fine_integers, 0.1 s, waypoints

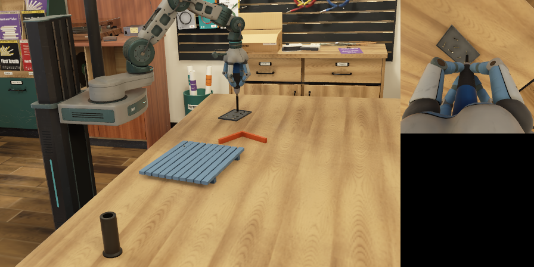R 493 416 905, 0 -1 -100, 27 96 -1, 25, tips 0 -22 155, 21 0 155, 0 22 156, -22 0 155. Base. Camera 994 -1666 1400, -30 90 -32, 95 30 -5
49283,41648,90528,4323,31102,-98,2481,0,-2227,15550,2082,0,15543,0,2154,15551,-2216,0,15537,0,0,0

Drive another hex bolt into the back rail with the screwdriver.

49291,41662,90360,5740,30873,-100,977,-100,-136,14353,-806,-500,13751,-600,-758,13745,1287,-500,13236,-11,2,1
